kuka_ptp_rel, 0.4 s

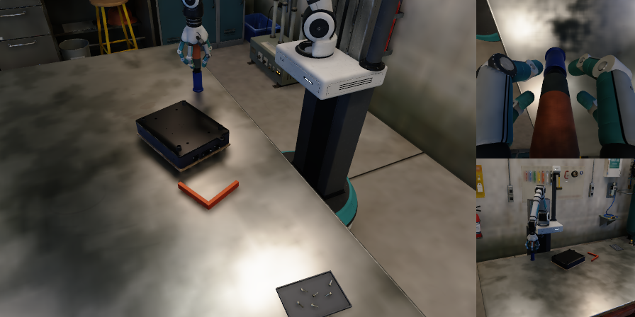R joints 35 20 116 0 44 26, 441 -265 133, 0 0 -100, 50 -87 0, 61, tips 0 -39 147, 37 -12 147, 23 31 146, -23 31 146, -37 -12 146. Torso joints 623. Base. Camera 875 1030 773, -34 -68 -65, -91 42 2

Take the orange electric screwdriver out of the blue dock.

PTP_REL {A1 0.04, A2 0.56, A3 0.00, A4 0.00, A5 -0.56, A6 -0.04}
GRIP(59.2)
SET_thumb({thumb_x 0.0, thumb_y 2.0, thumb_z 0.0})
SET_index({index_x -2.4, index_y 0.0, index_z -0.1})
SET_middle({middle_x -1.2, middle_y -1.2, middle_z -0.1})
SET_ring({ring_x 1.3, ring_y -1.2, ring_z -0.1})
SET_little({little_x 1.2, little_y -0.2, little_z -0.2})
